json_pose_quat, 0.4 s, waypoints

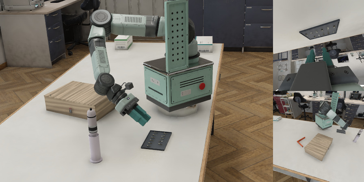R -182 297 97, -67 -44 -60, 55 -84 0, 28. Camera -1368 1002 772, 81 -46 -37, -51 -86 -5
{"arm": {"position": [-0.182, 0.297, 0.097], "rotation": [0.128, 0.856, 0.257, -0.429], "gripper": 0.028}}

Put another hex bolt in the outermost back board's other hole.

{"arm": {"position": [-0.237, 0.277, 0.068], "rotation": [0.173, 0.809, 0.295, -0.479]}}
